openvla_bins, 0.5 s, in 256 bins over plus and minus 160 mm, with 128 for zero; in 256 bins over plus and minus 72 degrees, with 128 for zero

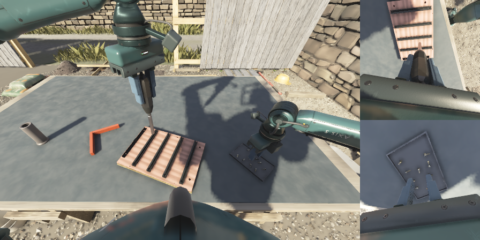R 294 136 526, 0 73 68, 91 -28 31, 27. L -88 -64 348, 0 74 68, -63 53 -57, 30. Base. Head 0 43. Camera 504, 0 -73 -68

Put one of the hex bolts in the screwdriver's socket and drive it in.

128 129 130 128 128 128 37 128 128 128 128 128 128 0 128 128 128 128 128
